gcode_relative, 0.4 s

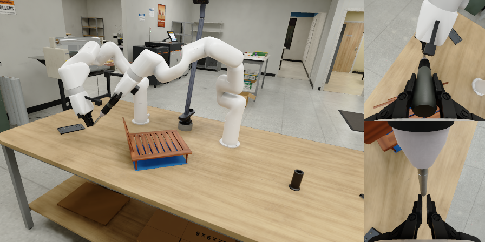R 562 -295 189, -8 30 -95, 97 26 0, 8. L 523 -153 324, 17 -62 -77, -87 -46 18, 32. Camera 1315 540 646, -85 -37 -38, -42 91 5

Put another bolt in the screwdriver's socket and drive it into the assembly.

T1 G91 G1 X-0.6 Y-12.7 Z-10.4 A-1.0 B-0.3 C-4.0 S9.0
T2 G91 G1 X-9.9 Y9.2 Z11.5 A1.1 B0.2 C1.0 S0.0
